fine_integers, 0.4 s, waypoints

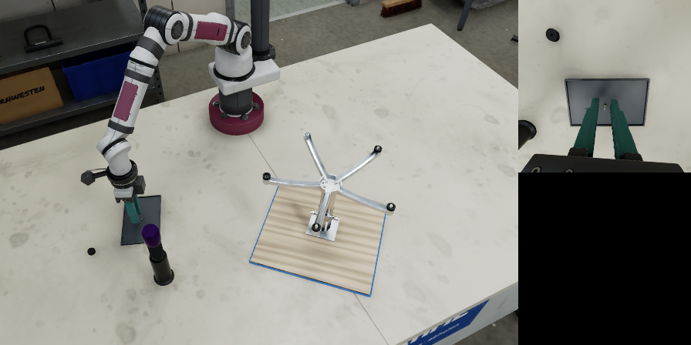R 258 -393 31, 1 0 -100, -91 42 -1, 18. Camera 1041 -421 1014, -59 28 -75, 43 90 0
25795,-39272,3134,-16849,26479,-117,1784

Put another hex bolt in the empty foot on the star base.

25772,-39208,2704,-16849,26476,-113,867
